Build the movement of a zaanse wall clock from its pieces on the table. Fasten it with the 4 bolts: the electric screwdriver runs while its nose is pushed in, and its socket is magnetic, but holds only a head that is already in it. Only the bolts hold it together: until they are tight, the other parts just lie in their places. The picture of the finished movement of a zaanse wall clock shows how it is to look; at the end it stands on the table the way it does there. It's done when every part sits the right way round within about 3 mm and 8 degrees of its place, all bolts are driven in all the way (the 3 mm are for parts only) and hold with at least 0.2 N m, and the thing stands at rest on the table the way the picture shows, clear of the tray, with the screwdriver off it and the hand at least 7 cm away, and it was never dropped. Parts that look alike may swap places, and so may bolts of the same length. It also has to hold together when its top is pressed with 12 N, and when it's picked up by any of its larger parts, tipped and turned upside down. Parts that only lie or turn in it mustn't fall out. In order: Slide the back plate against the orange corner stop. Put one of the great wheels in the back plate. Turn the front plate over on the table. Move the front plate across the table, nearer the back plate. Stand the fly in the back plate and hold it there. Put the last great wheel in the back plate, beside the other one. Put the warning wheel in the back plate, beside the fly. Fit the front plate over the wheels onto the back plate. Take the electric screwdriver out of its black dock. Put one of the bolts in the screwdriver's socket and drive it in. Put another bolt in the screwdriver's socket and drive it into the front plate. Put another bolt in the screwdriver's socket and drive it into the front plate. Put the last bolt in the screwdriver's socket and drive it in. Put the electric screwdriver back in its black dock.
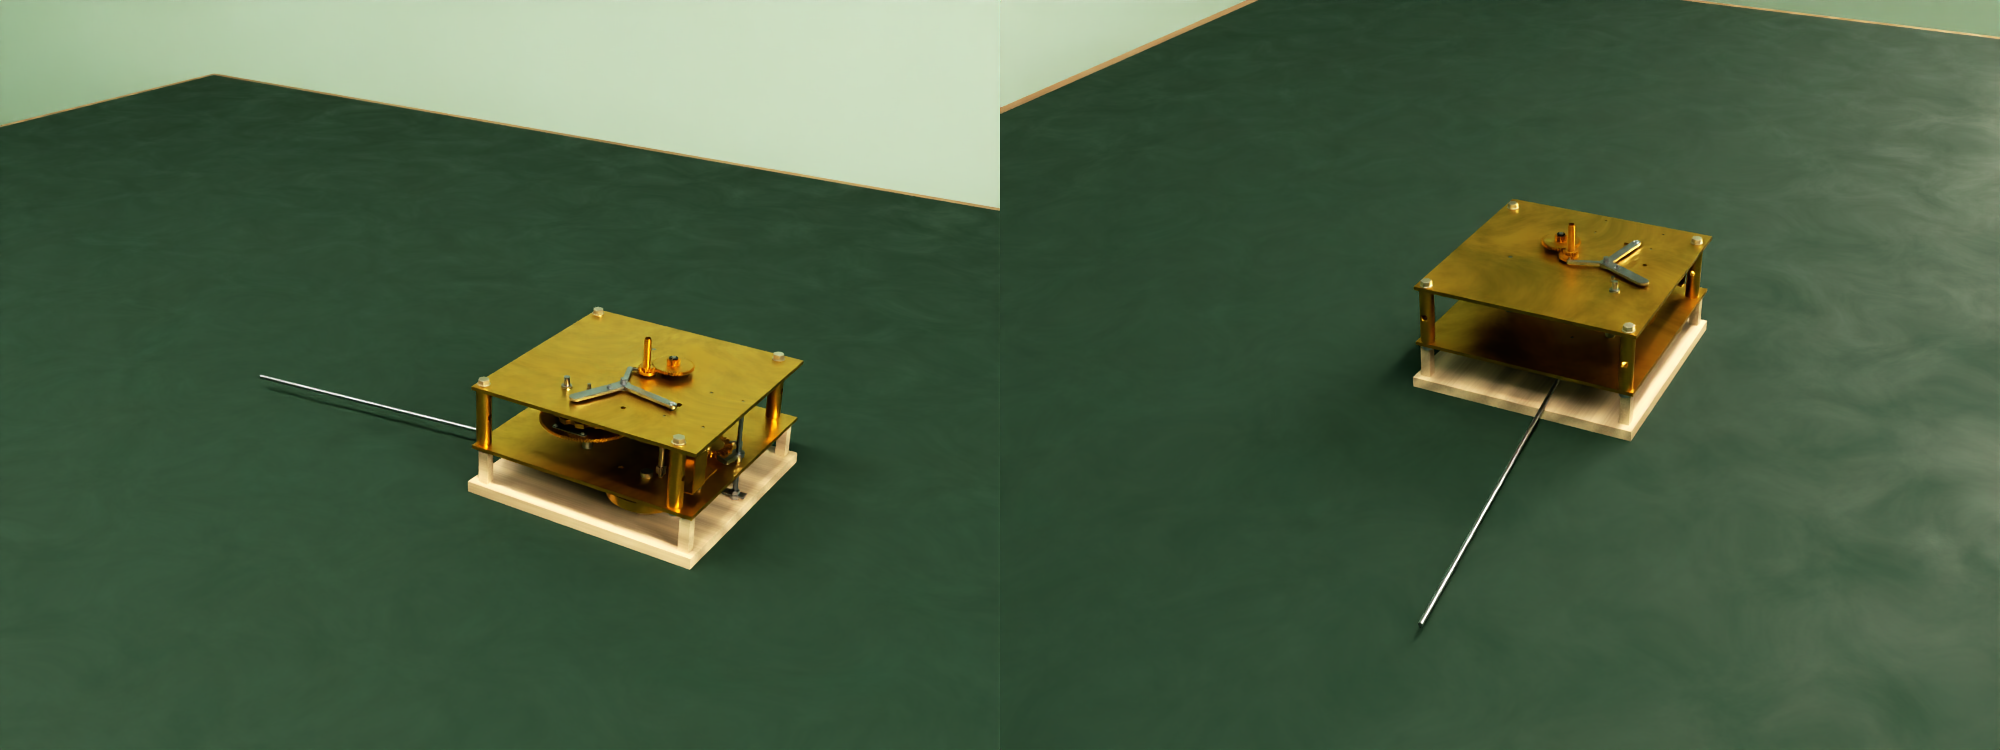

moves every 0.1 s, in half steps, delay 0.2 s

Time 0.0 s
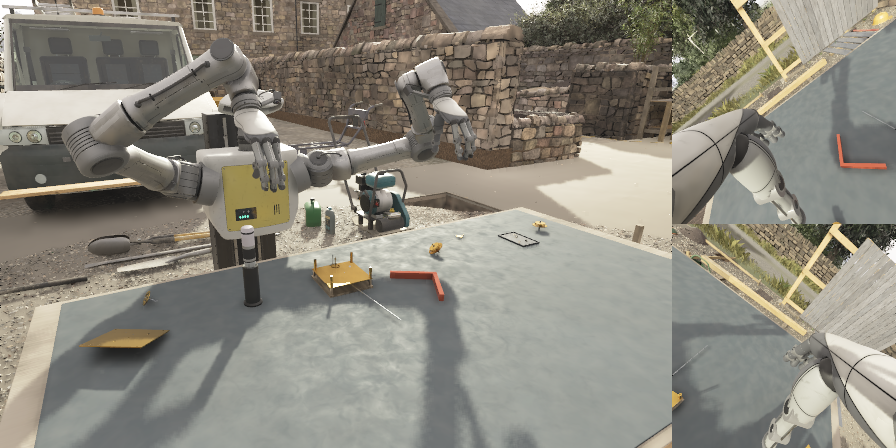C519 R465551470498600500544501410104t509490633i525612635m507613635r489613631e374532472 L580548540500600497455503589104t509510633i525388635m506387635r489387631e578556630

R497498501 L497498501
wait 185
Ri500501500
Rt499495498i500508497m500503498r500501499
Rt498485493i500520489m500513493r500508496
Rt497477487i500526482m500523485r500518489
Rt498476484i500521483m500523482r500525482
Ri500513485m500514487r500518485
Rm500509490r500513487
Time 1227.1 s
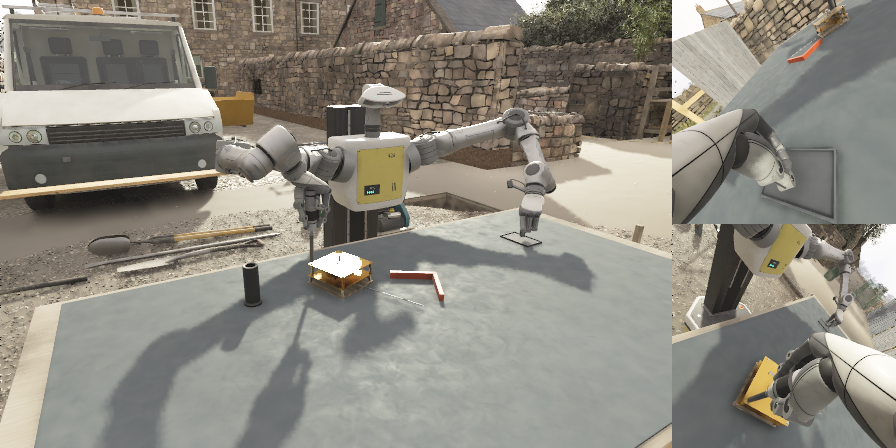C519 R487590514503599486574507566020t515527634i527564636m507562634r489547560e422555566 L663629585494599490543512590000t519455622i520444623m507452569r489454562e686546690

Rt491526491 L503488499503526499500t500493497
Rt491526491 L504492498504540498500t500493497e503510466
Rt491526491 L505496496504548498500t500493497
Rt491526491 L506496494502550497500t500493497
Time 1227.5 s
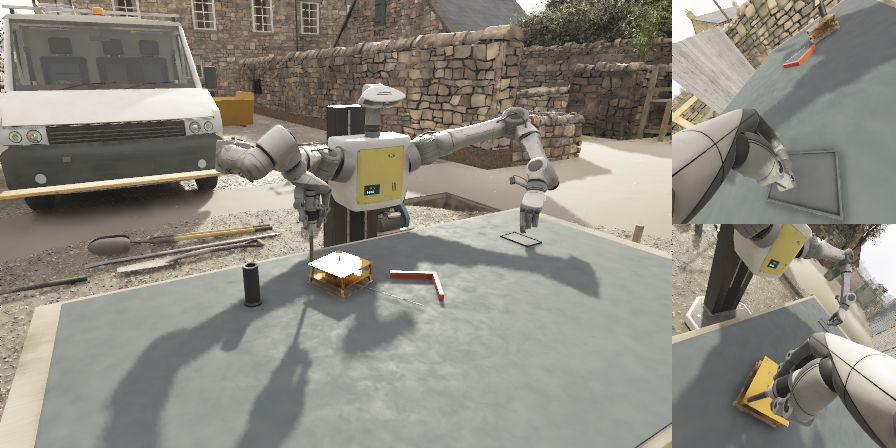C519 R487590514503599486574507566020t515527634i527564636m508562635r489547560e422555566 L663626585493599491551511585000t519455622i520444623m507451568r489453561e686545690

Rt491526491 L505496496502550497500t500493497
Rt491526491 L504496498504550498500t500493497
Rt491526491 L504496498505548496500t500493497
Rt491526491 L505498496505548496500t500493497m500500499
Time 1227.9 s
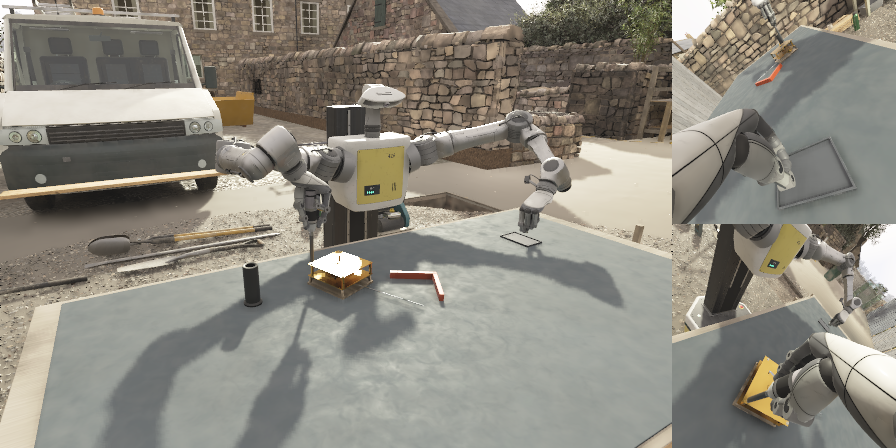C519 R487590514503599486574507566020t515527633i527564636m508562635r489547560e422555566 L663625584493600496579508561000t519455622i520444623m507451568r489453561e686548681

Rt491526492 L505498496503550495500t500493497
Rt491526492 L506498499502550497500t500493497
Rt491526491m499494497 L506498499501550496500t500493497e488500442
Rt491526491 L504498498502550494500t500493497
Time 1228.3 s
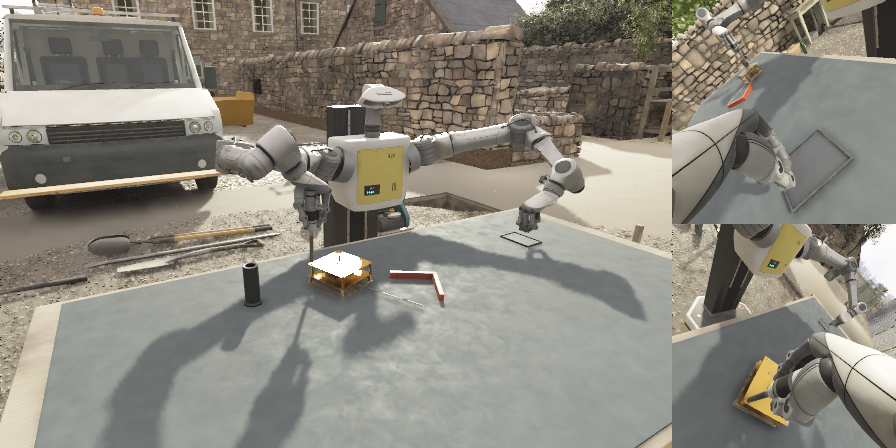C519 R487590514503599486574507566020t515527633i527564636m508562635r489547560e422555566 L663625584495600500596505529000t519455622i520444623m507451568r489453560e686550670

Rt491526491 L505498496502548494500t500493497
Rt491526492 L505500496502548494500t500493497
Rt491526492 L504500498502550494500t500493497
Rt491526492 L504498498500550493500t500493497
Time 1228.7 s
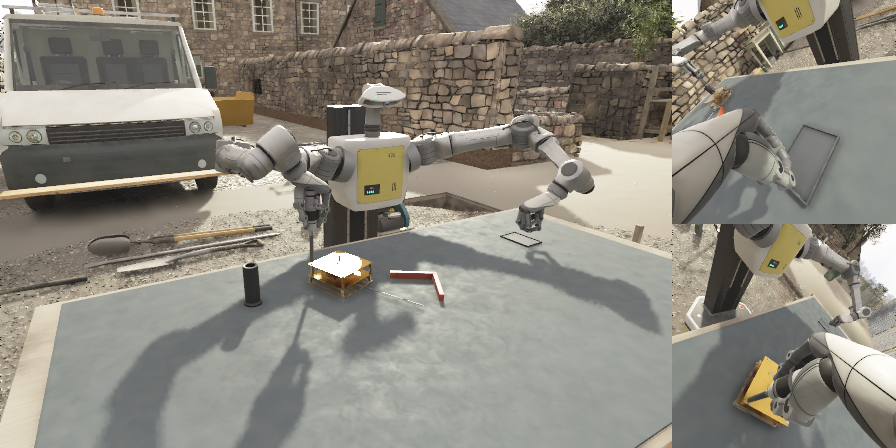C519 R486590514503599486574507566020t515527633i527564636m507562635r489547560e422555566 L664625584498600501600502493000t519455622i520444623m507451567r489453560e683550660

Rt491526491 L506498499500550493500t500493497
Rt491526491 L506500499499548494500t500493497
Rt491526491 L506500499499548494500t500493497i501505498
Rt491526492 L506500499497550493500t500493497
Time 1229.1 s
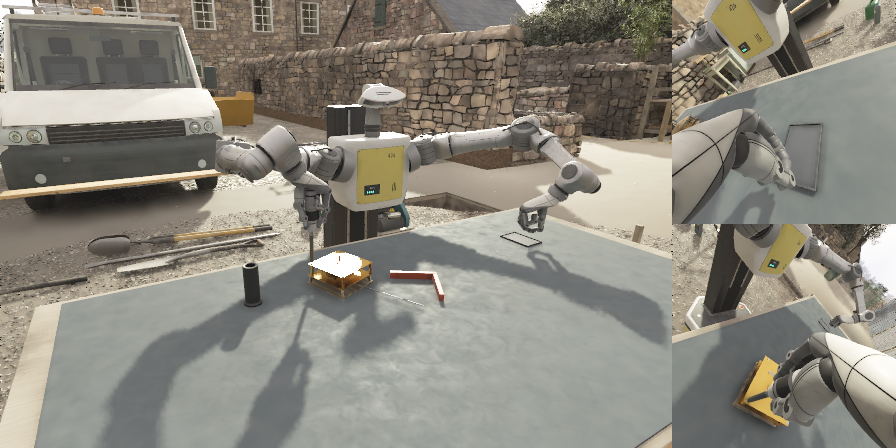C519 R487590514503599486574507566020t515527634i527564636m507562635r489547560e422555566 L665625584502600501590498457000t519455622i520444623m507451567r489453560e680551651

Rt491526492 L506500499496550495500t500493497
Rt491526492 L506500499498550496500t500493497e482490469
Rt491526491 L507500497498548496500t500493497
Rt491526491 L507502497498544496500t500493496
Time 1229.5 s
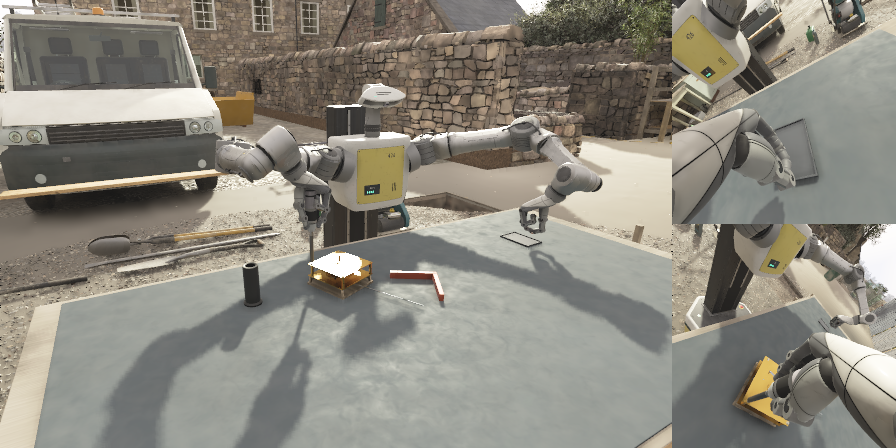C519 R486590514503599486574507566020t515527634i527564636m507562635r489547560e422555566 L666625584505600497569494428000t519455622i520444624m507451567r489453560e678550645

Rt491526491 L504506498498532496500t500493496
Rt491526492 L503510499499518497500t500493496
Rt491526492 L502514501t500493497
Rt491526492 L502518501t500493497
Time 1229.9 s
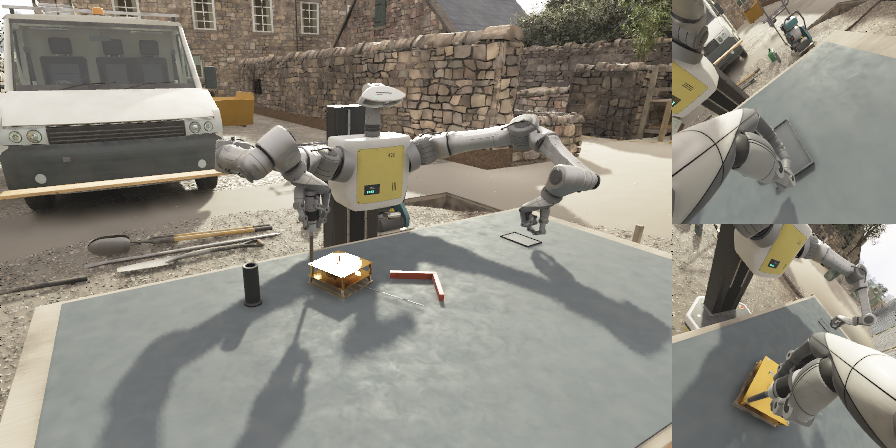C519 R486590514503599486574507566020t515527633i527564636m507562635r489547560e422555566 L668626583506600494543492410000t519455622i520444623m507451567r489453560e675548641

Rt491526491 L502518501t500493497
Rt491526491 L502518501498500499500t500493497
Rt491526491 L502516501t500493497
Rt491526492 L500514500t500493497
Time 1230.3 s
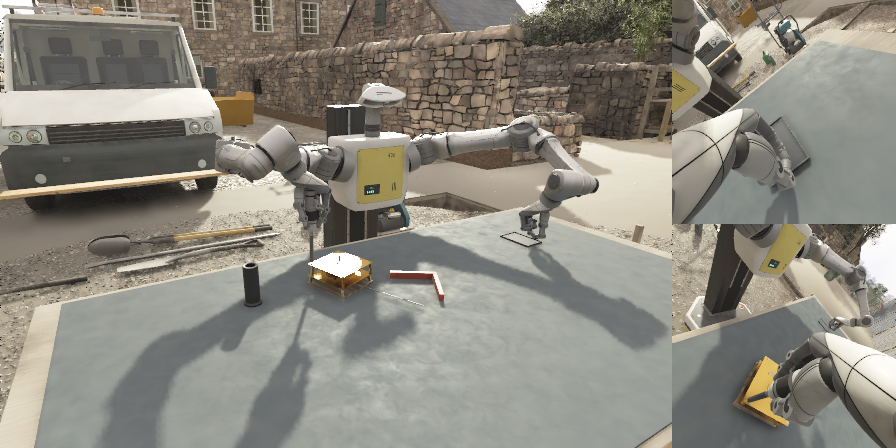C519 R486590514503599486574507566020t515527634i527564636m507562635r489547560e422555566 L668630583506600494541492409000t519455622i520444624m507451567r489453560e675550640

Rt491526492 L502508501t500493496
Rt491526492 L501504503t500493496
Rt491526491 Lt500493497
Rt491526491 Lt500493497
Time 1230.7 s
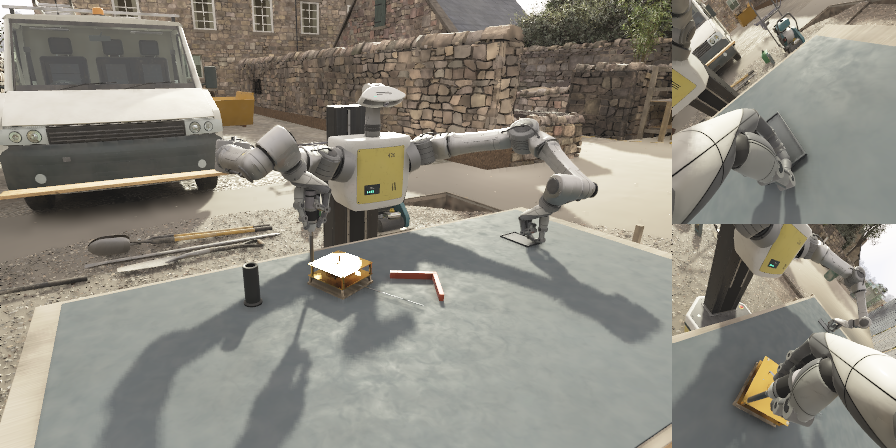C519 R486590514503599486574507566020t515527634i527564636m507562635r489547560e422555566 L669633582507600493541491409000t519455622i520444624m507451567r489453560e675551639

Rt491526491 Lt500493497
Rt491526492 Lt500493497
Rt491526492 Lt500493497
Rt491526492 Lt500493497
Rt491526491 Lt500496499i500503499
Rt491526491 Lt500499500i500501500
Rt491526491 L501498503t500501500i500499500
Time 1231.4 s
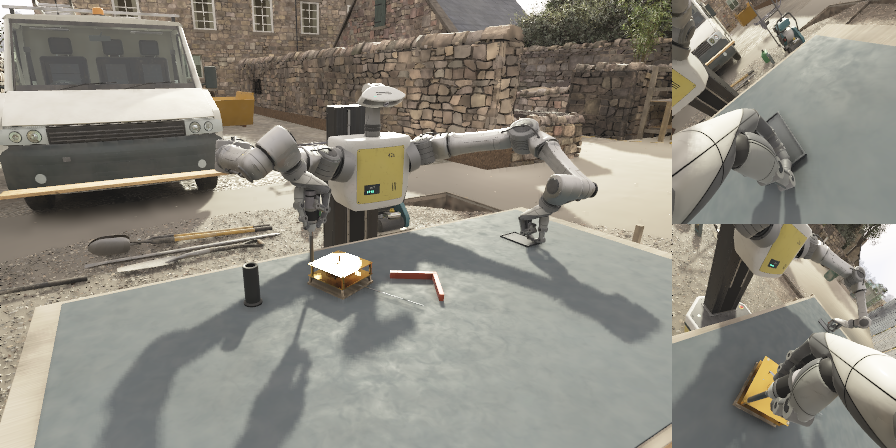C519 R486590514503599486574507566020t515527634i527564636m507562635r489547560e422555566 L669633583507600493541491409000t519455622i520444623m507451567r489453560e675551639

Rt491526492
Rt491526492 Lt500502500i500498500
Rt491526492 Lt500502500i500498500
Rt491526491 Lt499506500i499495500
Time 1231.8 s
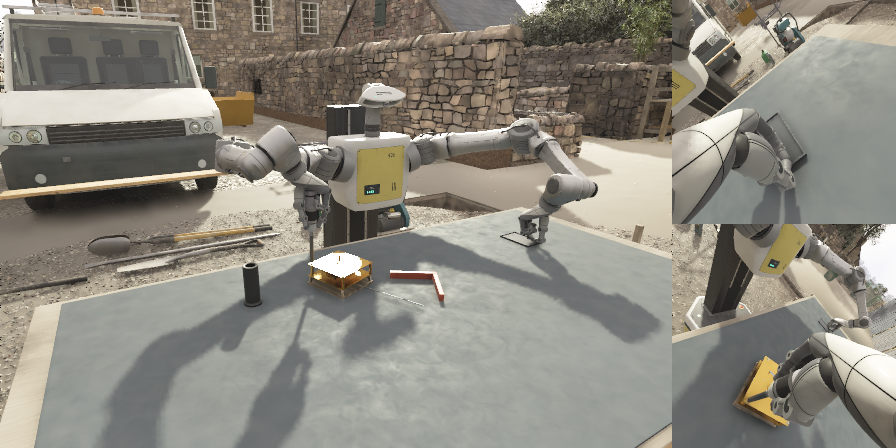C519 R487590514503599486574507566020t515527634i527564636m507562635r489547560e422555566 L669633583507600493541491409000t519456622i520443623m507451567r489453560e675551639

Rt491526491 Lt499507500i499495500m500501505r500502505
Rt491526491 Lt499504500m500502508
Rt491526491 Li500498500m499501509r500501506
Rt491526492 Li500499500m499501506r500501506
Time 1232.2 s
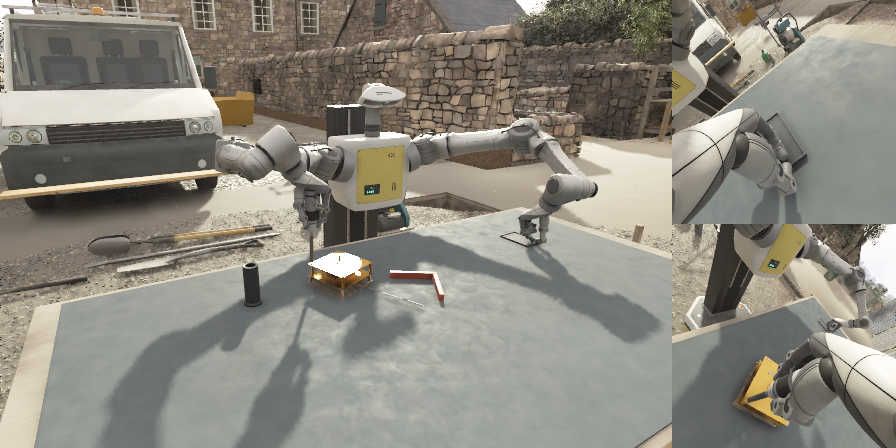C519 R486590514503599486574507566020t515527634i527564636m507562635r489547560e422555566 L669633583507600493541491409001t518462622i519438624m507452570r489455563e675551639

Rt491526492 Lm499500505r500501505
Rt491526491 Lm500500502r500501504
Rt491526491 Lm500500502
Rt491526491
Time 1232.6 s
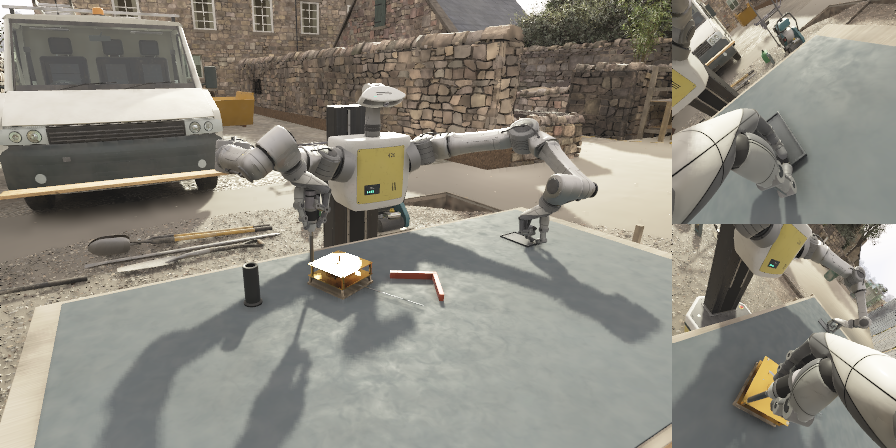C519 R486590514503599486574507566020t515527634i527564636m507562635r489547560e422555566 L669633583507600493541491409001t518462622i519437624m506453578r489456570e675551639

Rt491526491
Rt491526491 Lm500499501
Rt491526492
R501490503t491526492 L501496503
R501480503t491526491 L502492504
R507470507499496502500t491526491 L503488507
R518462512498490503500t491526491 L504484508502500501500
R538468518496478507500t491526491 L515486510505500503500
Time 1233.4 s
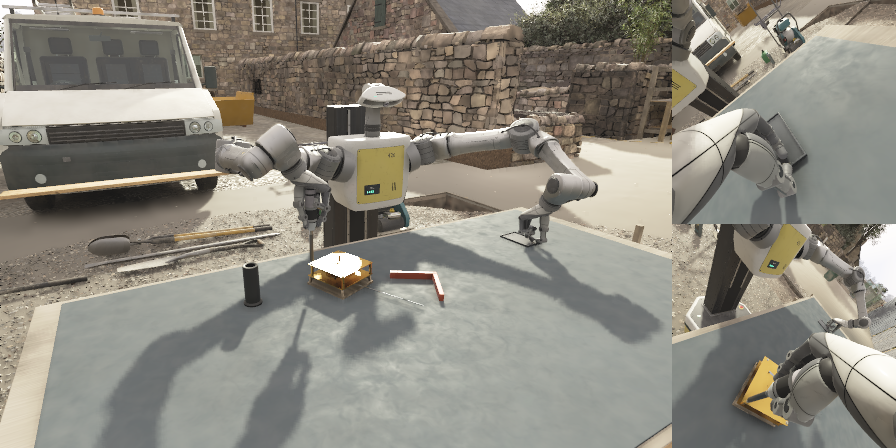C519 R486589514503599486574507566020t515527634i527564636m507562635r489547560e423555566 L669632583507600493541491409001t518462622i519436624m507453580r489456571e675551639

R560484528494462513500t491526491 L534492511510500507500
R575498536492452516500t491526492 L546500514512500508500
R578502538491450518500t491526492 L546504514512500508500
R578504538491450518500t491526491e570498453 L534510513508500506500
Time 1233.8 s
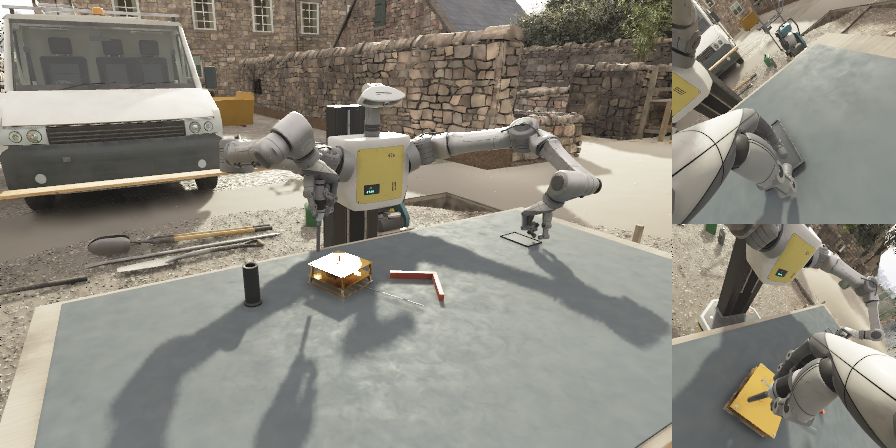C519 R493584517501599483562513577020t515527633i527564636m507562635r489547560e428554561 L672630584504600497541496409001t518462622i519436624m507453580r489456571e675551640

R579504536492450519500t491526491e575484456 L517520507
R579504536493450517500t491526491e580472460 L503522502
R579504536492448516500t491526491e581464465 L496512499500500500500
R579506536492448516500t491526491e584460472 L494502501
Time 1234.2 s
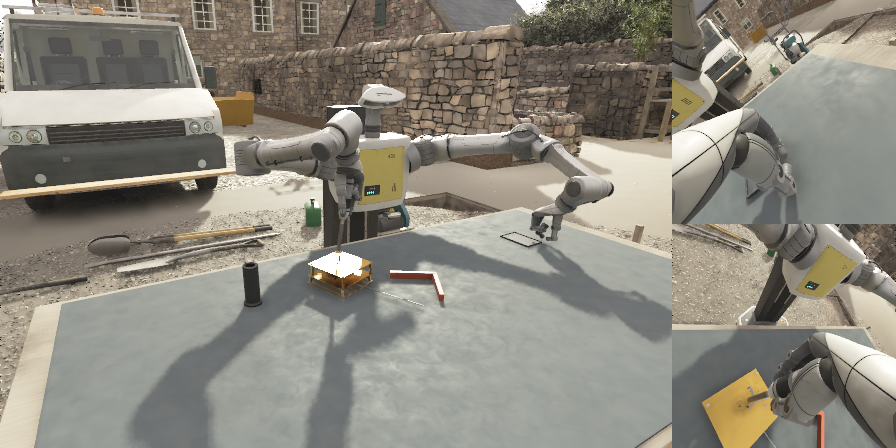C519 R509586524495597476527525593020t515527633i527564636m507562635r489547560e442553552 L679632587499600503541503409001t518462622i519436624m507453580r489456571e675556638

R580506539490450515500t491526492e589456478 L494498501
R579506541489450512500t491526492e588454484 L497498501
R577508540488450511500t491526491e585452492
R575510538486450507500t491526491e583450498
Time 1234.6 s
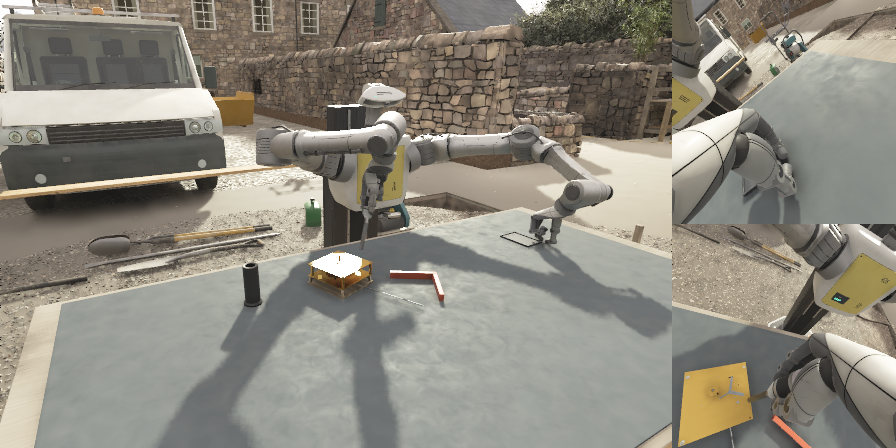C519 R525588531494594467487532594019t515527633i527564636m507562635r489547560e459544546 L678634586499600503541503409001t518462622i519436624m507453580r489456571e675557637

R574512537485450504500t491526491e580454503
R571512538483450503500t491526491
R571514538483450501500t491526491
R572516536482450498500t491526491
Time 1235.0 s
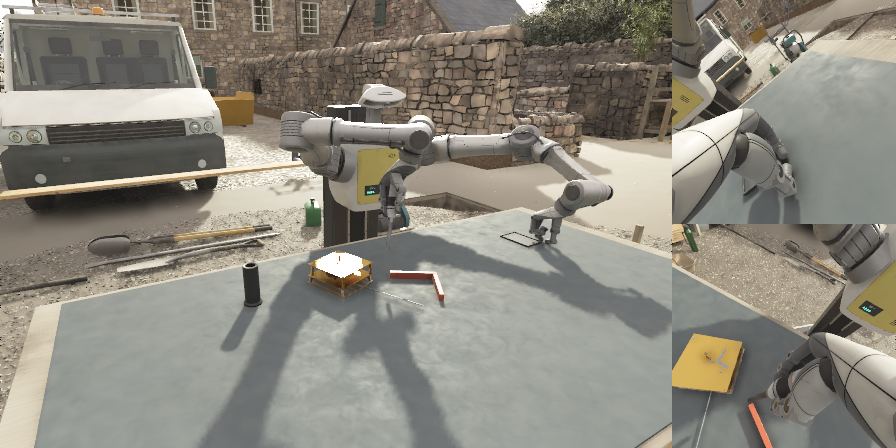C519 R541591538502590457452539579019t515527633i527564636m507562635r489547560e476533546 L678634586499600503541503409001t518462622i519436624m507453580r489456571e675557637

R572516536481450497500t491526492e567490501
R571516538481450497500t491526492
R569514537482448498500t491526491
R571514533482448498500t491526491
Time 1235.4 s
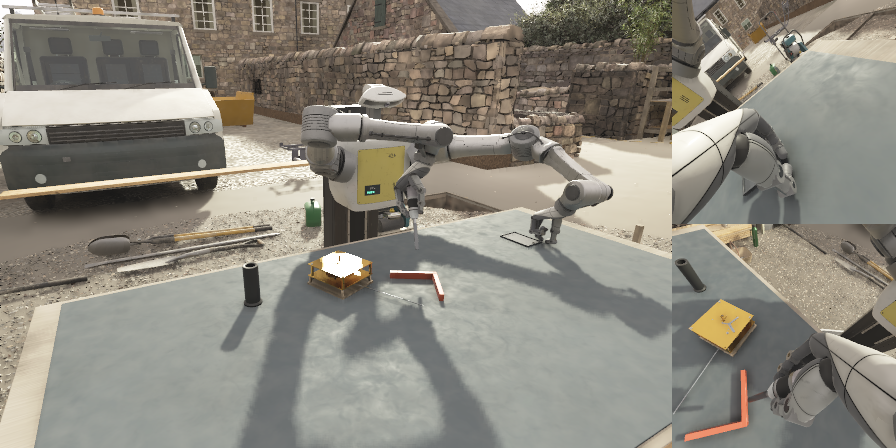C519 R557595544520583448428548550019t515527633i527564636m507562635r489547560e491531546 L678634586499600503541503409001t518462622i519436624m507453580r489456571e675557637

R573514532481450497500t491526491
R570516532482450495500t491526491
R569518534486450493500t491526491
R569520534488450489500t491526492e539506507
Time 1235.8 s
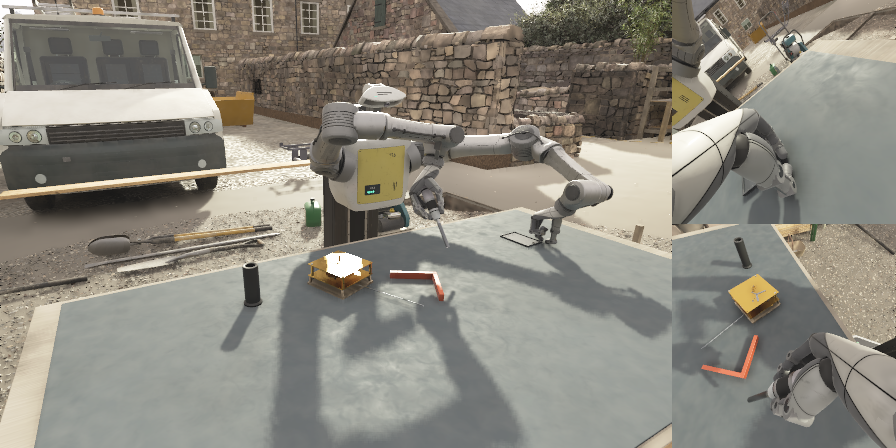C519 R574598550540576449416553512019t515527633i527564636m507562635r489547560e504529547 L678634586499600503541503409001t518462622i519436624m507453580r489456571e675557637

R566522530489450488500t491526492
R566522527489448483500t491526492e517532492
R564524526492448483500t491526491
R564524526493450481500t491526491
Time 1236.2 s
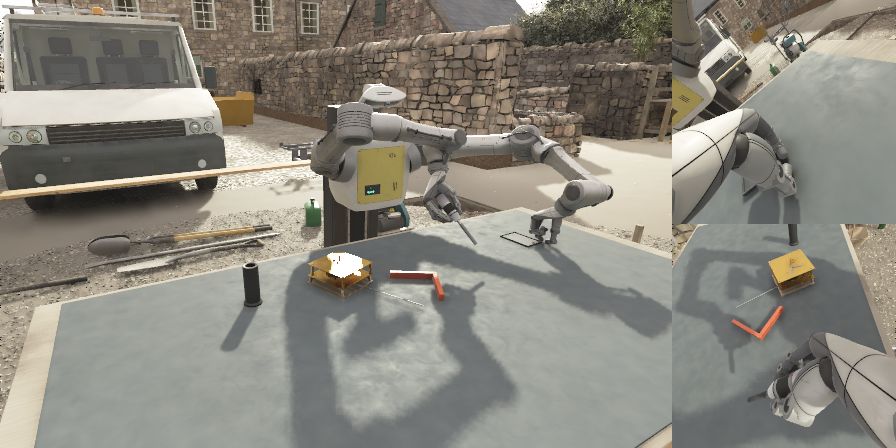C519 R591603556562568460422558476019t515527633i527564636m507562635r489547560e514530549 L678634586499600503541503409001t518462622i519436624m507453580r489456571e675557637

R567522526495450479500t491526491
R570524528494448479500t491526491
R570524525494448479500t491526492
R570524525495450479500t491526492
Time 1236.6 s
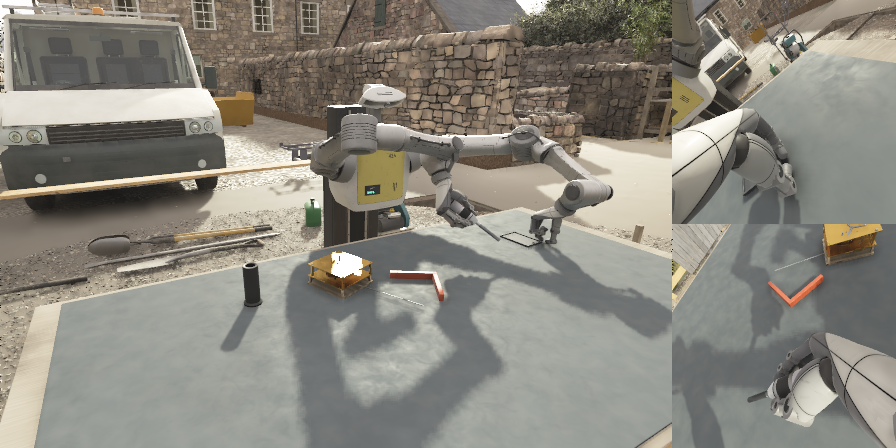C519 R607608562581557484444564447019t515528633i526564636m507563635r489547560e516538547 L678634586499600503541503409001t518462622i519436624m507453580r489456571e675557637

R573524525493450481500t491526492e508546488
R568526524493452481500t491526491
R560528518495456482500t491526491
R543532512496468488500t491526491
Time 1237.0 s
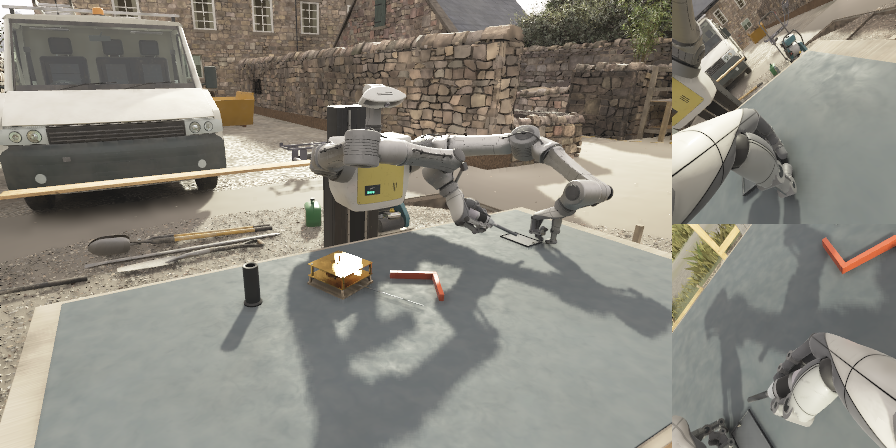C519 R625614569588545514477566429019t515527634i526564636m507563635r489547560e518547544 L678634586499600503541503409001t518462622i519436624m507453580r489456571e675557637

R524538504498482492500t491526491
R507536500t491526491
R499524497t491526492
R497512498t491526492
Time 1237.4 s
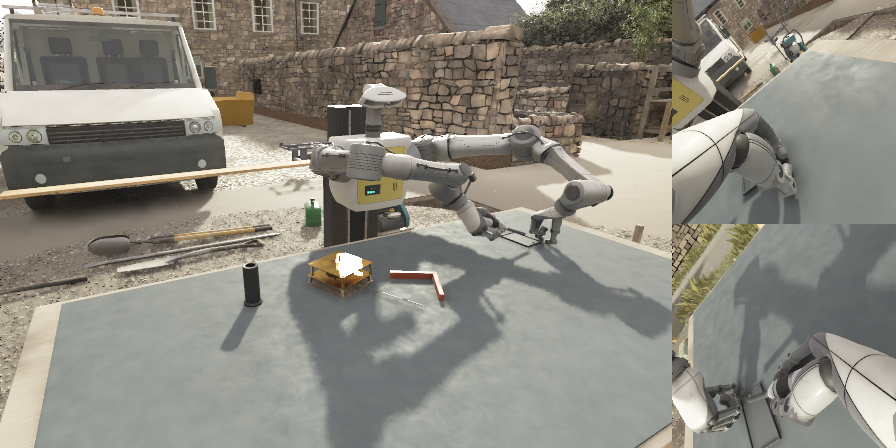C519 R636620573586538534501565424019t515528633i526564636m507563635r489547560e521556543 L678634586499600503541503409001t518462622i519436624m507453580r489456571e675557637

Rt491526491
Rt491526491
Rt491526491
Rt491526491
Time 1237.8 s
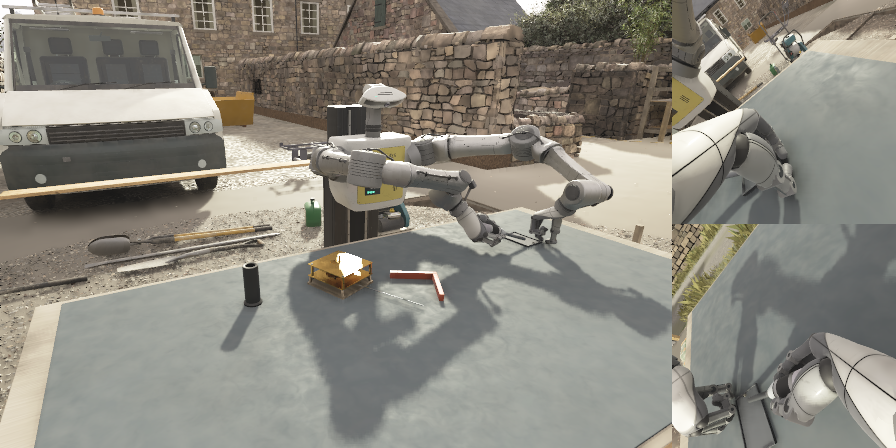C519 R637624573586537534502565424019t515528634i526564636m507563635r489547560e521560543 L678634586499600503541503409001t518462622i519436624m507453580r489456571e675557637

Rt491526491
Rt491526492
Rt491526492
Rt491526491
Rt491526491
Rt491526491
Rt491526491
Rt491526491
Rt491526492
Rt491526492
Rt491526491
Rt491526491
Rt491526491
Rt491526491
Rt491526491
Rt491526492
Rt491526492
Rt491526491
Rt491526491
Rt491526491
Rt491526491
Rt491526491
Rt491526492
Rt491526492
Rt491526491
Rt491526491
Rt491526491
Rt491526491
Rt491526492
Rt491526492
Rt491526491
Rt491526491
Rt491526491
Rt491526491
Rt491526492
Rt491526492
Rt491526491
Rt491526491
Rt491526491
Rt491526491
Rt491526492
Rt491526492
Rt491526491
Rt491526491
Rt491526491
Rt491526491
Rt491526492
Rt491526492
Rt491526491
Rt491526491
Rt491526491
Rt491526491
Rt491526492
Rt491526492
Rt491526491
Rt491526491
Rt491526491
Rt491526491
Rt491526492
Rt491526492
Rt491526491
Rt491526491
R498498499t491526491
R500500500t491526491
R503504499t491526492
R507506497499500502500t491526492
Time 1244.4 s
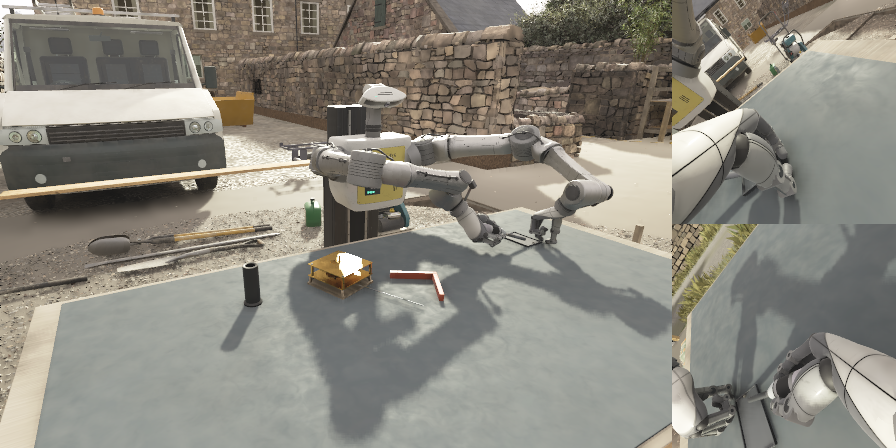C519 R637624572586537534502565424019t515528633i526564636m507563635r489547560e521560543 L678634586499600503541503409001t518462622i519436624m507453580r489456571e675557637

R508508496t491526491e512500503
R508508496t491526491
R504506498t491526491
R501504498t491526491
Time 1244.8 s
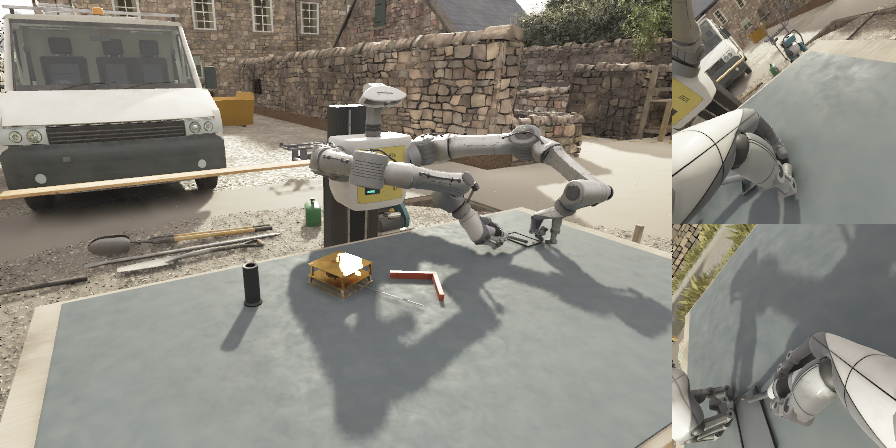C519 R639626572586538534501565424019t515528633i526564636m507563635r489547560e523560543 L678634586499600503541503409001t518462622i519436624m507453580r489456571e675556637

Rt491526491
Rt491526491
Rt491526491
Rt491526491
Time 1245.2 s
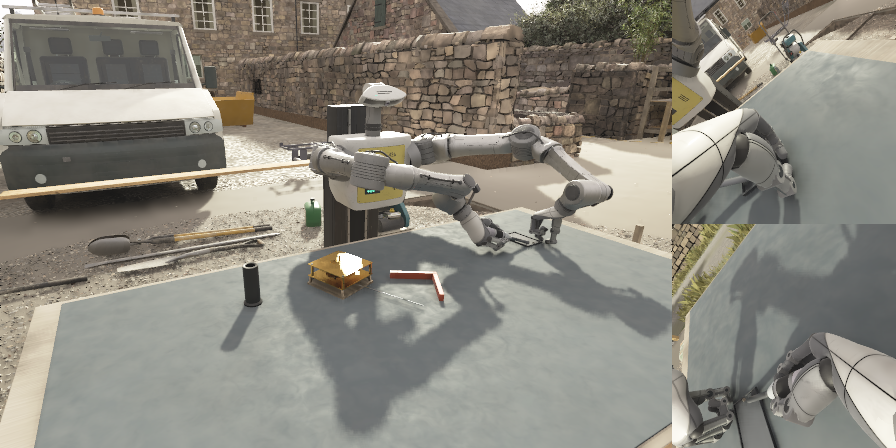C519 R640627571586537534502565424020t515527633i526564635m507562634r488547560e523561543 L678634586499600503541503409001t518462622i519436624m507453580r489456571e675556637

Rt491526491
Rt491526491
Rt491526491
R497500501t491526491
R497502501t491526491
Rt491527491
Rt492527492
Rt492527492
Rt492527492
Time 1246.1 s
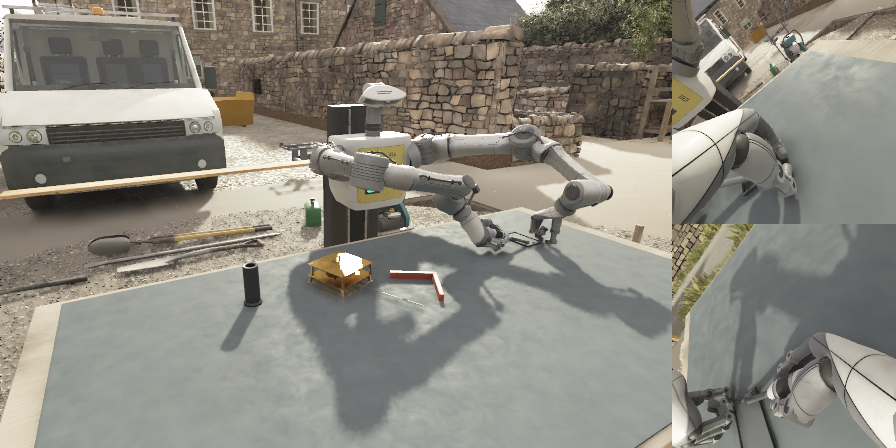C519 R640628571586537534502565424020t515527633i526563635m507562634r488547560e523562543 L678634586499600503541503409001t518462622i519436624m507453580r489456571e675556637

Rt492527491
Rt491527491
Rt491527491
R500500500t491527491
R502500501499500504500t491527491
R508500503t491527491
R511500505t491527491
R513500506499500504500t491527492
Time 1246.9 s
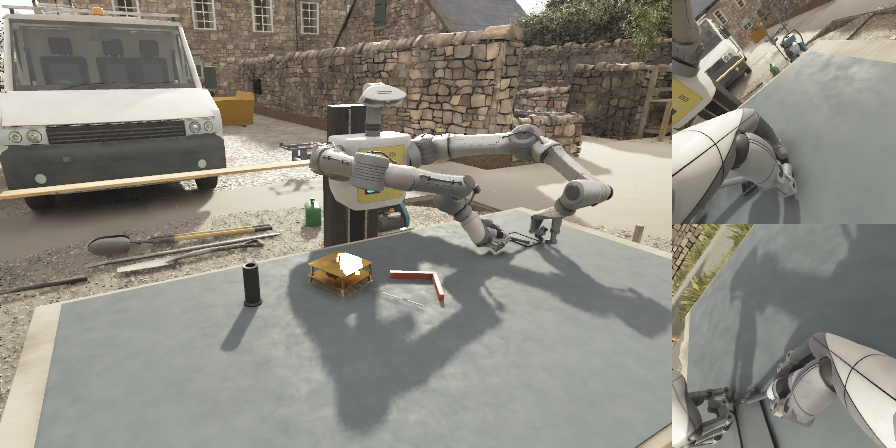C519 R640628571586537534502565424020t515527633i526563635m507562634r488547560e523562543 L678634586499600503541503409001t518462622i519436624m507453580r489456571e675556637

R513500506t491527492
R513500509t491527492
R513500509t491527491i497484493
R512500508t491527491
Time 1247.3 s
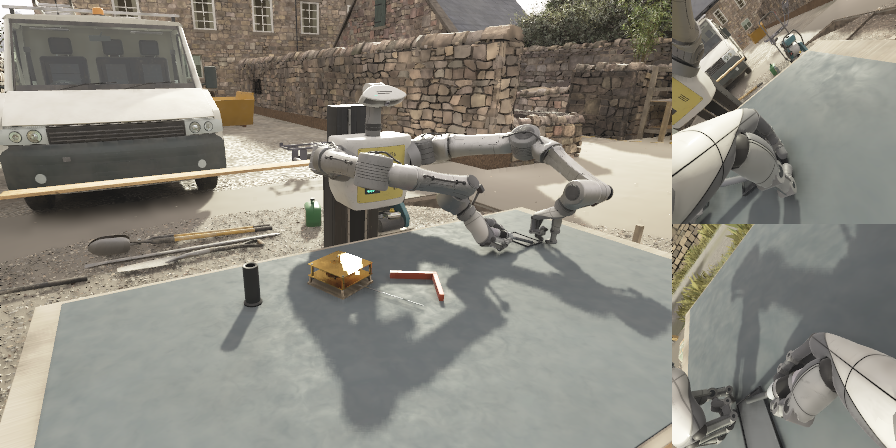C519 R643628572586537534501566425020t515527634i526563635m507562634r488547560e526562544 L678634586499600503541503409001t518462622i519436624m507453580r489456571e675556637

R511500509t491527491
R512500511t491527491i495486494
R512500508t491527491
R511500502t491527491
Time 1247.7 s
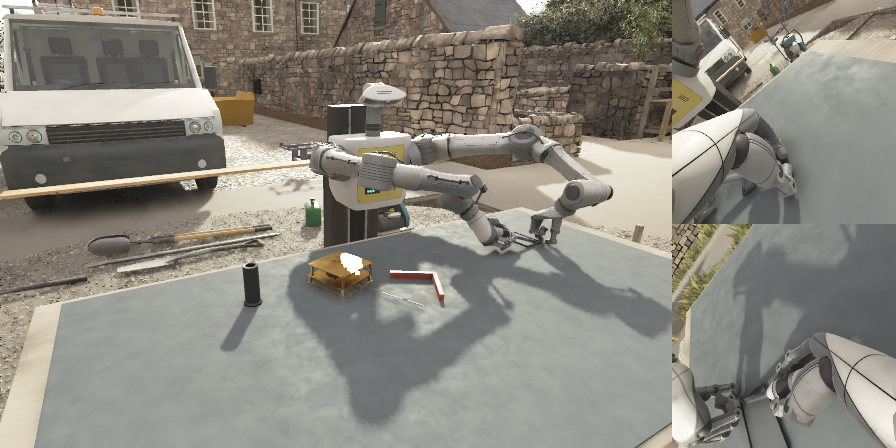C519 R646628573586538534501566425019t515527634i528563635m507562634r488547560e529563545 L678634586499600503541503409001t518462622i519436624m507453580r489456571e675556637

R509500501t491527491i496484494
R506500499t491527491
R503500499t491527491
R502500501t492527491
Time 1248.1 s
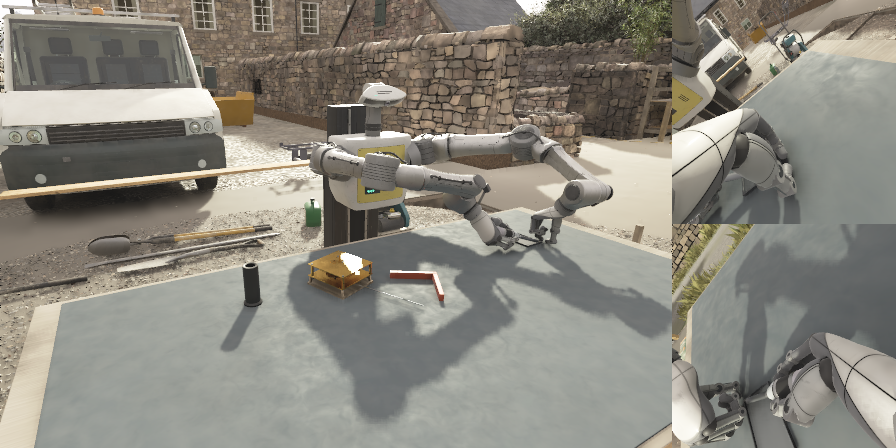C519 R649628574586537534502566424019t515527633i527563635m507562634r488547560e531563546 L678634586499600503541503409001t518462622i519436624m507453580r489456571e675556637

R502500501t492528491
R503500502t492528491
R503502502t492528491
R503502502t492528491
R503502502t492528491m500496498
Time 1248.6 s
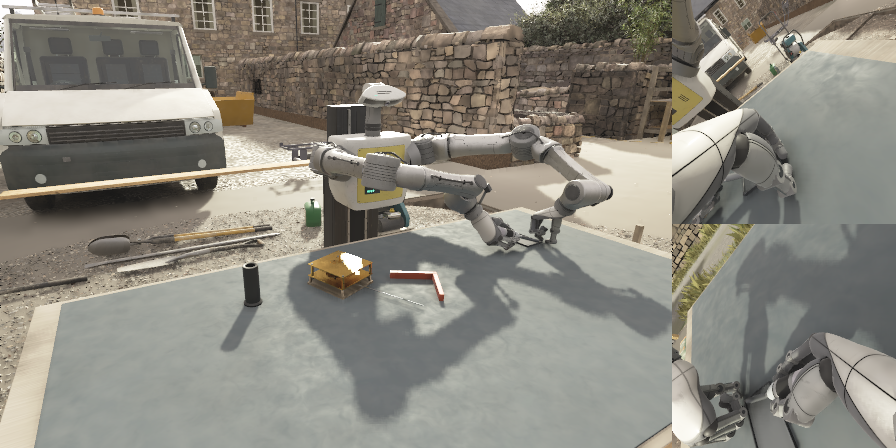C519 R649628574586538535502566424019t515526633i527563635m507561634r488547560e532563547 L678634586499600503541503409001t518462622i519436624m507453580r489456571e675556637

R503502502t492528491
R505504503t492528491
Rt492528491
R503502502t492528491
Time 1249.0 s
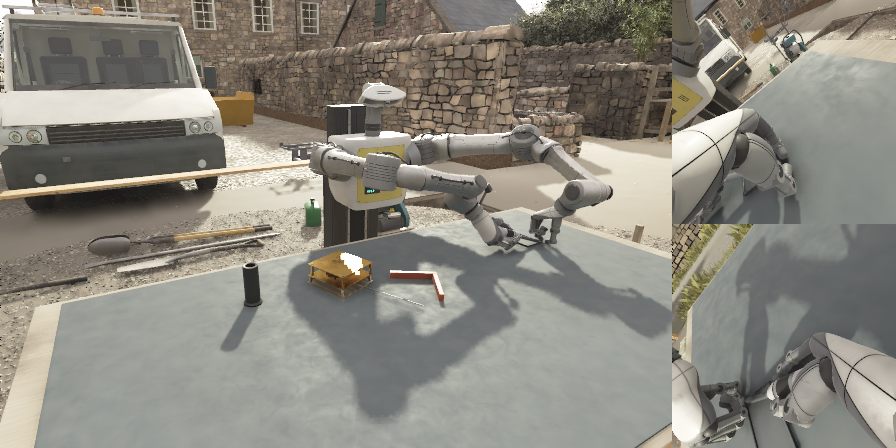C519 R650628574586538535502566424019t515526634i527562635m507561634r488547560e532563547 L678634586499600503541503409001t518462622i519436624m507453580r489456571e675556637

Rt492528492i496485494
Rt492528492
R503502502t492528491
Rt492528491
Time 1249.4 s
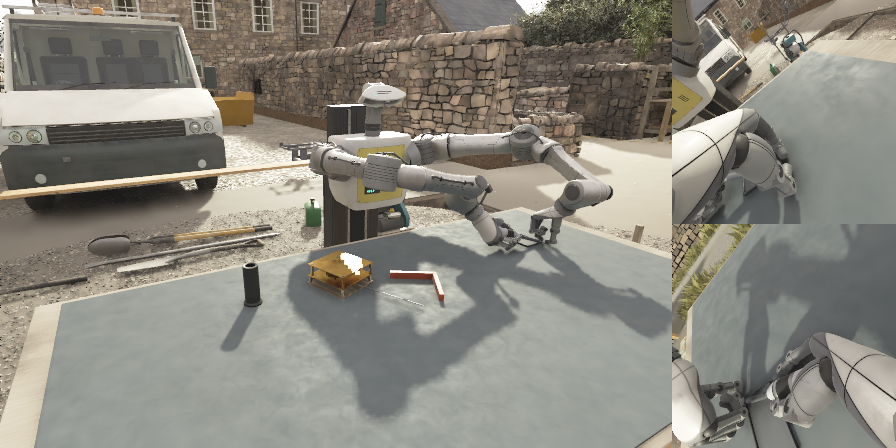C519 R650628574586538535502566424020t515526634i527562635m507561634r488547560e533564547 L678634586499600503541503409001t518462622i519436624m507453580r489456571e675556637

Rt492529491m499497499
Rt492529491
Rt492528491
Rt492529491
